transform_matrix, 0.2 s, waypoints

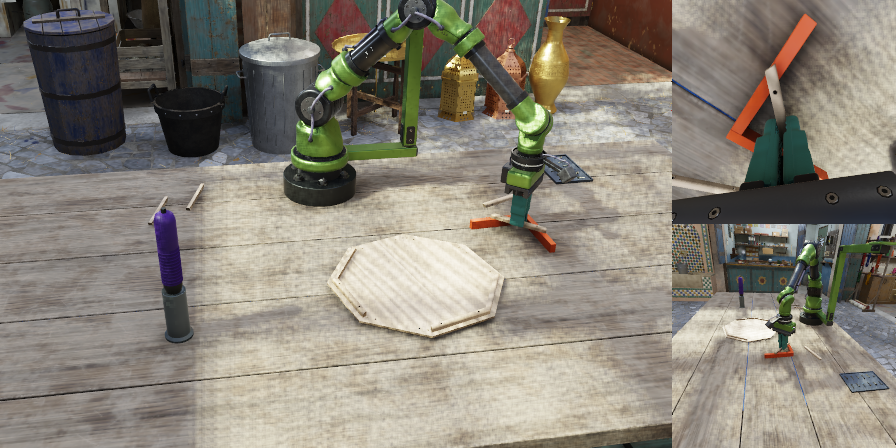R 257 385 795, 0 -1 -100, 75 -66 0, 8. Camera 1481 -205 1527, -86 14 -50, 16 99 1
matrix: 0.660 0.751 0.001 0.257 0.751 -0.660 -0.005 0.385 -0.004 0.004 -1.000 0.795; gripper: 0.008

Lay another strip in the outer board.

matrix: 0.660 0.751 0.000 0.257 0.751 -0.660 -0.006 0.385 -0.004 0.004 -1.000 0.806; gripper: 0.000
